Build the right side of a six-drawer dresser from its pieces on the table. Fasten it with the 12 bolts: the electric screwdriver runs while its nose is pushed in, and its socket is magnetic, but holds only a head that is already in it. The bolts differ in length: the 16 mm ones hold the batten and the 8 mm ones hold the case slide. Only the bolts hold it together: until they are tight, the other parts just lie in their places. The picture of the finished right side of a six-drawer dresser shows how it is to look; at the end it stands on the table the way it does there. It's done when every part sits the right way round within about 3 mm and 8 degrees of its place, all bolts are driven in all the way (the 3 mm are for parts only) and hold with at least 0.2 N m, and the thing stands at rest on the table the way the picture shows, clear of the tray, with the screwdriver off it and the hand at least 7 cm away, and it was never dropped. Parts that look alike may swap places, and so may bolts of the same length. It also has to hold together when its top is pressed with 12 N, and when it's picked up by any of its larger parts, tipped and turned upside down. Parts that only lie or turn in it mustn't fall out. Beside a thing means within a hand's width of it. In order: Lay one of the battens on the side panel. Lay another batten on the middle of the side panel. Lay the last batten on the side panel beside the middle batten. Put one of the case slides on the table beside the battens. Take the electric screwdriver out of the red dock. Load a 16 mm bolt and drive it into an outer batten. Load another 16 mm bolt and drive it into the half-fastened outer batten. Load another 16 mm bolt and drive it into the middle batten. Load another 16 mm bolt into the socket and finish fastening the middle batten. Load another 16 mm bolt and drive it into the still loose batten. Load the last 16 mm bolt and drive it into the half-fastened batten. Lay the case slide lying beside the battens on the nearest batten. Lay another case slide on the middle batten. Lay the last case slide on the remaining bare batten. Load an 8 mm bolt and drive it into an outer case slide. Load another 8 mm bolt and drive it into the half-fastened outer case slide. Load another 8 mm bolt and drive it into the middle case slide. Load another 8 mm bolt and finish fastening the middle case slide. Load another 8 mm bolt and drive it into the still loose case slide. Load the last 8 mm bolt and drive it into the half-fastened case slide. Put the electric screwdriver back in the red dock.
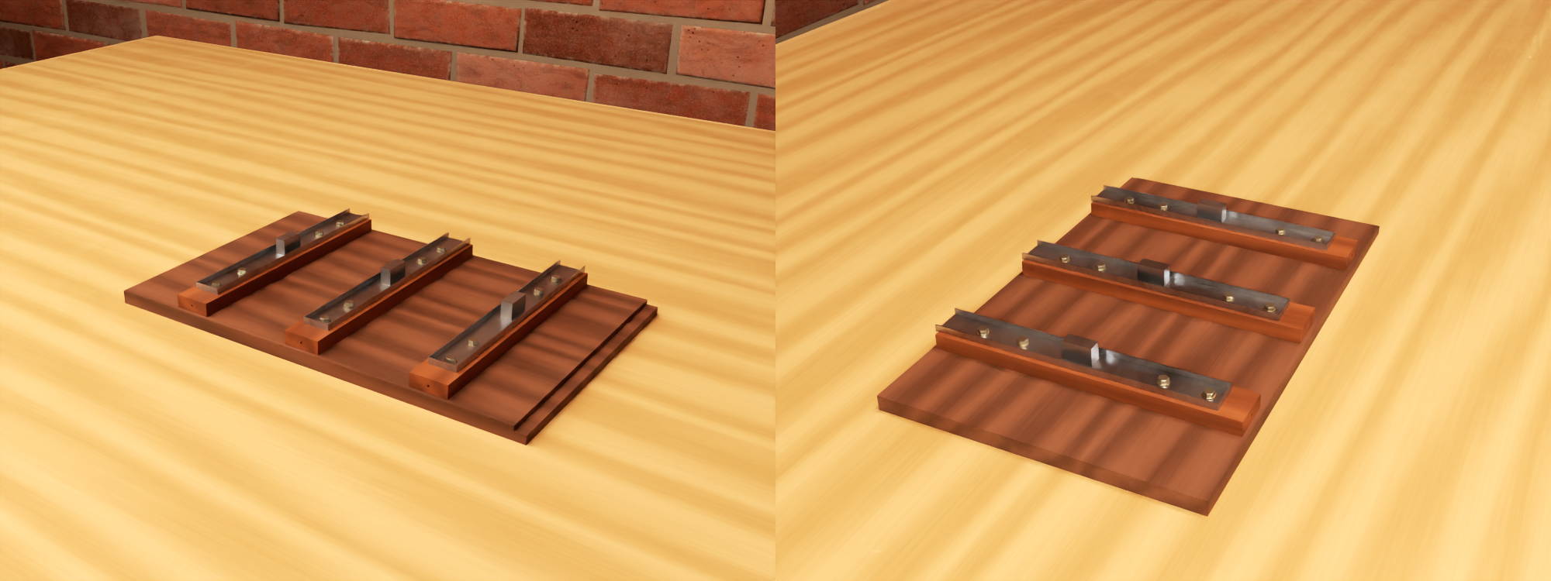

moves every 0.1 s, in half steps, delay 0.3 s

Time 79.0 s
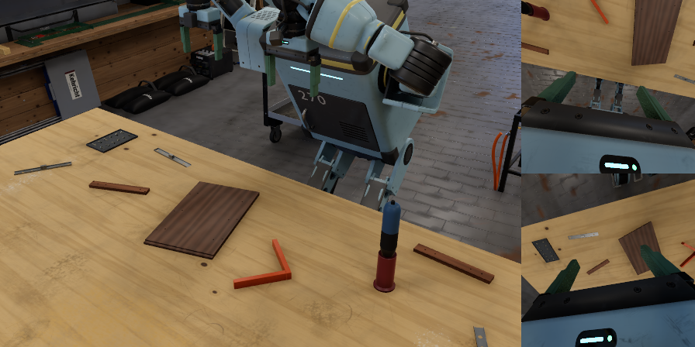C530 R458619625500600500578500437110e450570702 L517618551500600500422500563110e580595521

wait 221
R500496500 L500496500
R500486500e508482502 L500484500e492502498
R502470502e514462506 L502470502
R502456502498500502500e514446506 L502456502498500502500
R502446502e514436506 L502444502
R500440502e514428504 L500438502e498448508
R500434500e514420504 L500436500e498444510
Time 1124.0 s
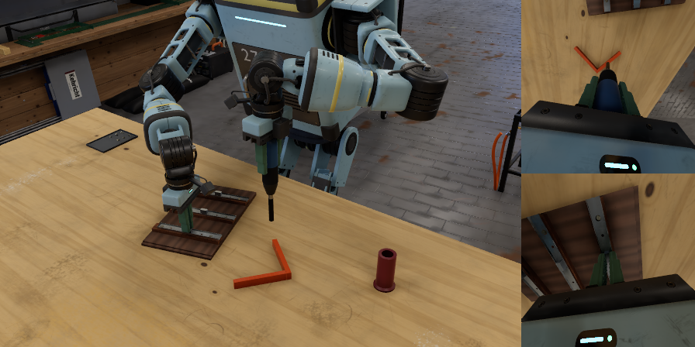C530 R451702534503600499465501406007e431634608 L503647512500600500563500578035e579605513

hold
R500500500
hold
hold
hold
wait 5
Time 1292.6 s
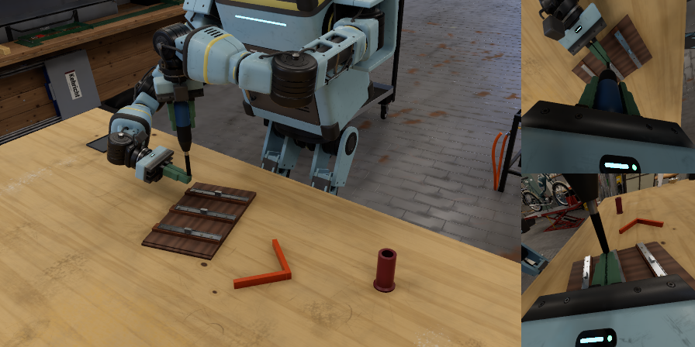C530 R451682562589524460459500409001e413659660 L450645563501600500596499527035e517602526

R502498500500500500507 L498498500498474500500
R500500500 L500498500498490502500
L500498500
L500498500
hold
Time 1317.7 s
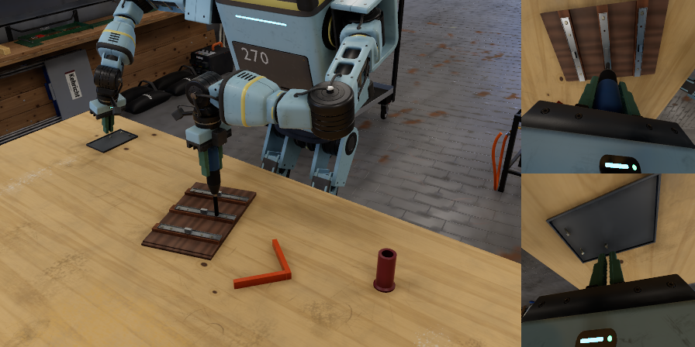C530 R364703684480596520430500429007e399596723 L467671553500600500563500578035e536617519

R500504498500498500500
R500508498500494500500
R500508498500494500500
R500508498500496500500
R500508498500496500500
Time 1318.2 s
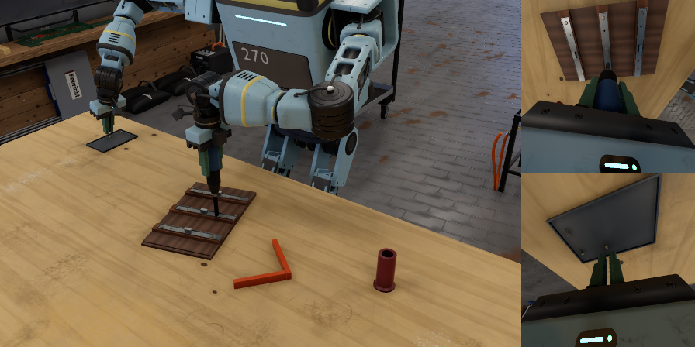C530 R364704684480596519431500427007e399597723 L467671553500600500563500578035e536617519

R500508500
R500508500
R500508498
R500506498
R500504500
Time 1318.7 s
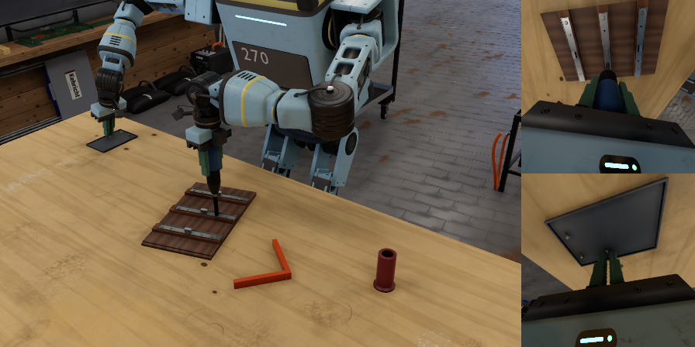C530 R364706684479596519433500425007e399598723 L467671553500600500563500578035e536617519

R500504502
R500504500
R500504500
R500504500
R500504500
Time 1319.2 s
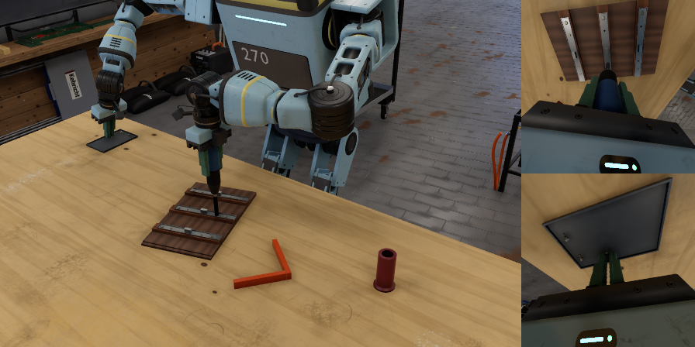C530 R364707684479596519433500426007e399600723 L467671553500600500563500578035e536617519

R500500500
hold
hold
hold
hold
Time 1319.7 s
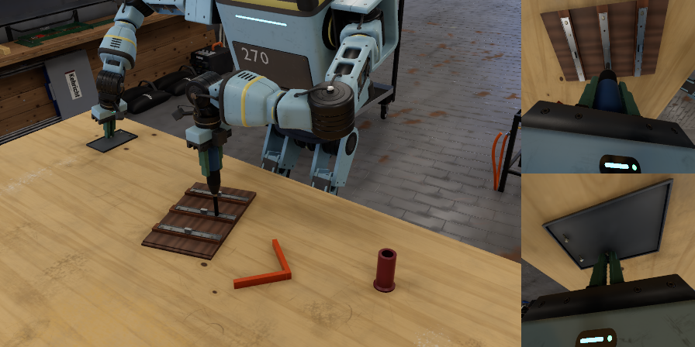C530 R364707684479596519433500426007e399600723 L467671553500600500563500578035e536617519

hold
R498500500500500500493
hold
hold
L500508502
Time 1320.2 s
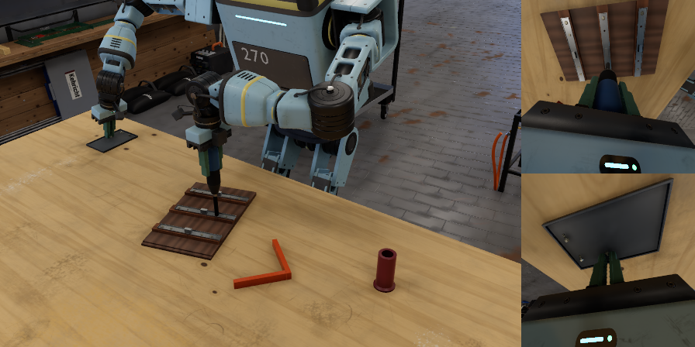C530 R364707684479596519433500426007e399600723 L467671553500600500563500578035e536617519

hold
hold
hold
R500496500 L500508500
R500490500
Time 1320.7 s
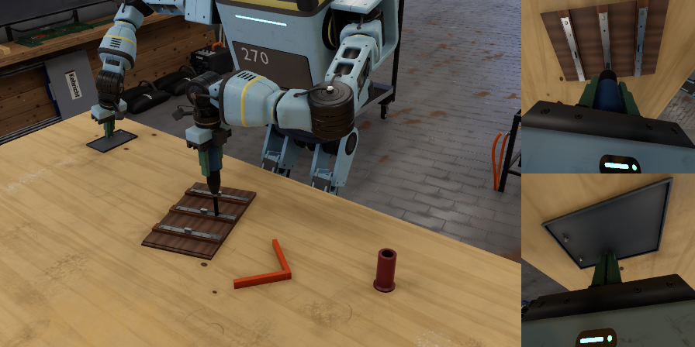C530 R364707684479596519433500426002e399600723 L467671553500600500563500578035e536617519

R498480498
R498474498
R500480498
hold
hold
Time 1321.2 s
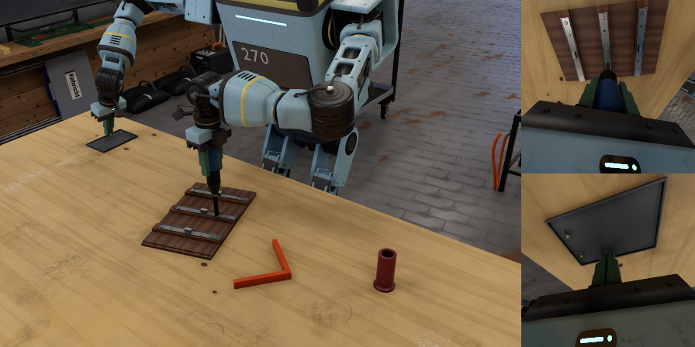C530 R364703684479596519433500426002e399596723 L467671553500600500563500578035e536617519

hold
hold
hold
hold
hold
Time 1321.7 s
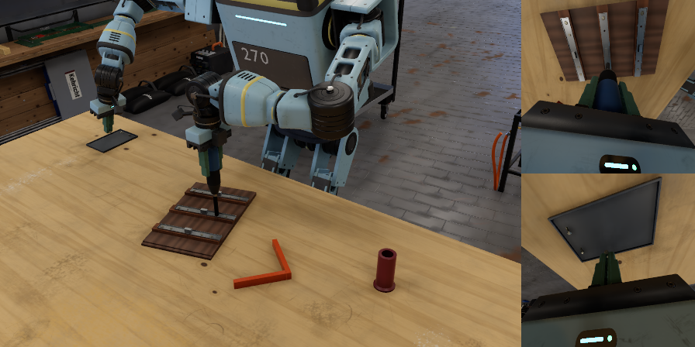C530 R364702684479596519433500426002e399596723 L467671553500600500563500578035e536617519

hold
hold
hold
hold
hold
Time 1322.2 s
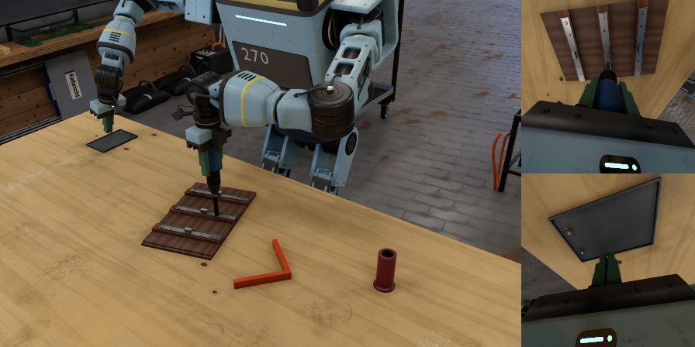C530 R364702684479596519433500426002e399596723 L467671553500600500563500578035e536617519

hold
hold
hold
hold
hold
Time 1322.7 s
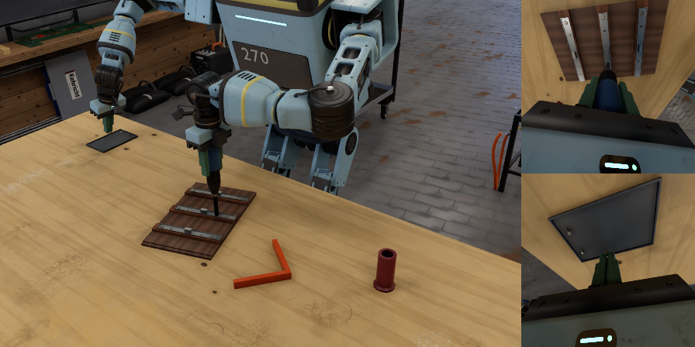C530 R364702684479596519433500426002e399596723 L467671553500600500563500578035e536617519

hold
hold
hold
hold
hold
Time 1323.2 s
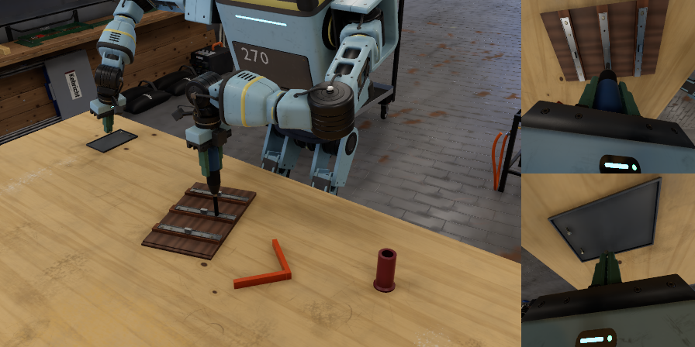C530 R364702684479596519433500426002e399596723 L467671553500600500563500578035e536617519

hold
hold
hold
hold
hold
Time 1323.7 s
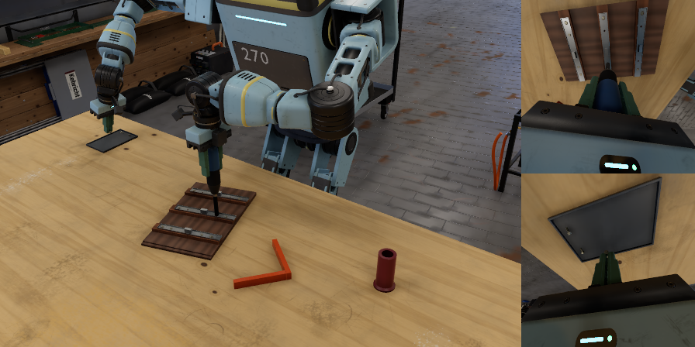C530 R364702684479596519433500426002e399596723 L467671553500600500563500578035e536617519

hold
hold
hold
hold
hold
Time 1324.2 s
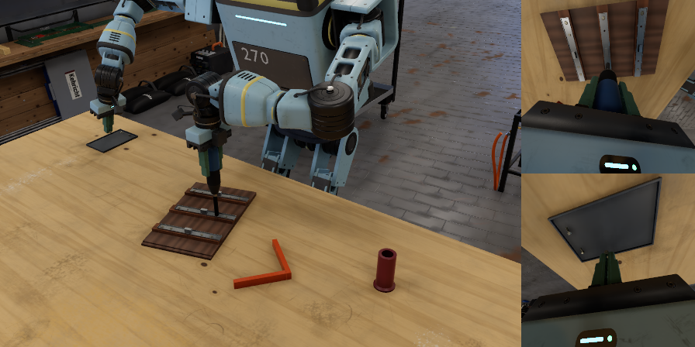C530 R364702684479596519433500426002e399596723 L467671553500600500563500578035e536617519

hold
hold
hold
hold
hold
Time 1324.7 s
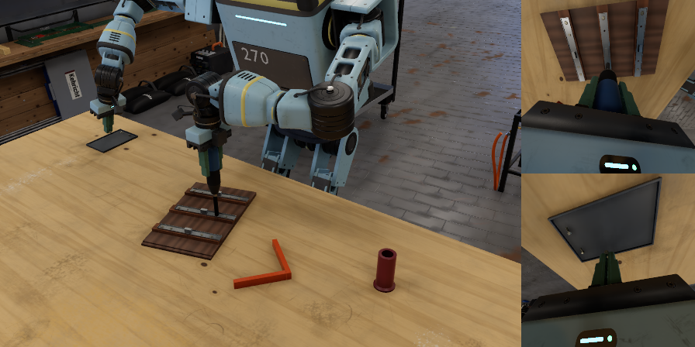C530 R364702684479596519433500426002e399596723 L467671553500600500563500578035e536617519

hold
hold
hold
hold
hold
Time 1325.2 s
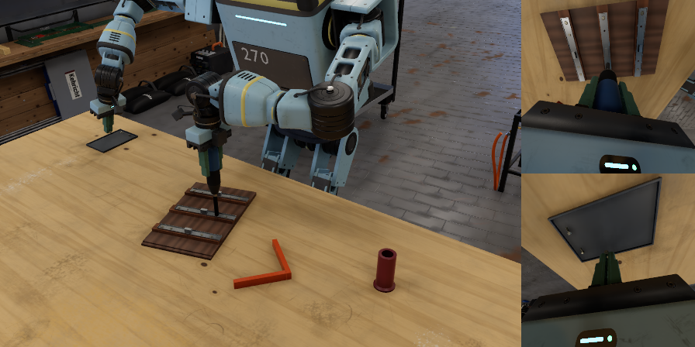C530 R364702684479596519433500426002e399596723 L467671553500600500563500578035e536617519

hold
hold
hold
hold
hold
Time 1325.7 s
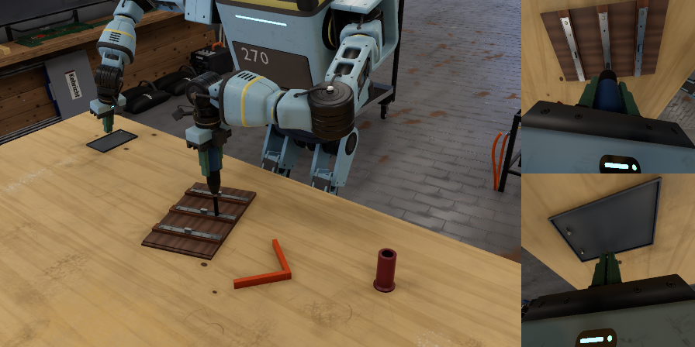C530 R364702684479596519433500426002e399596723 L467671553500600500563500578035e536617519

hold
R500498498
R502492496500500498500
R512486484498498496500
R526484468496498492500
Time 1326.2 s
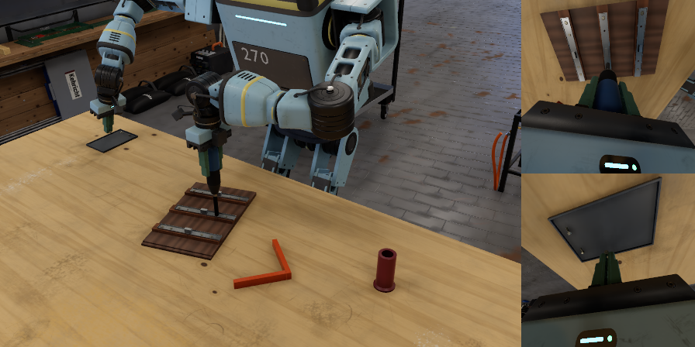C530 R364702684479596519433500426002e399596723 L467671553500600500563500578035e536617519

R541486453494498488500
R553492437494496484500
R561498425492494480500
R565504421492494480500
R565504421490494480500
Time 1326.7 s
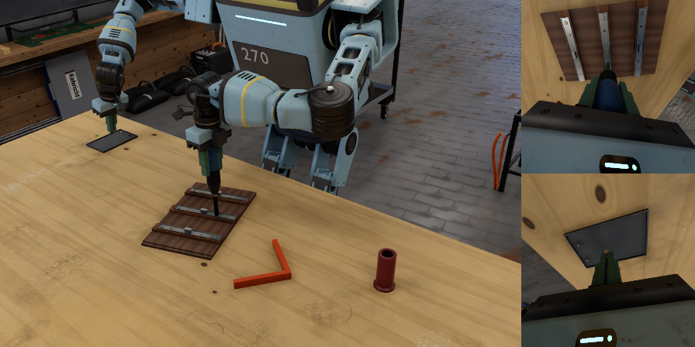C530 R371699676486598515435502424002e399595723 L467671553500600500563500578035e536617519

R565502423490496480500
R561502425490496482500
R563504421490494482500
R565502419490494480500
R567500421490494480500
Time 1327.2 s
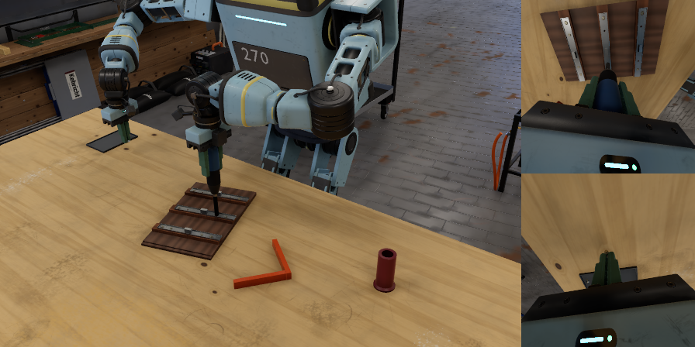C530 R390699652505600505440507420002e397611718 L467671553500600500563500578035e536617519

R567500421488494482500
R565502423488496482500
R563502423488496482500e501550452
R563500423488494482500
R563498421488494482500
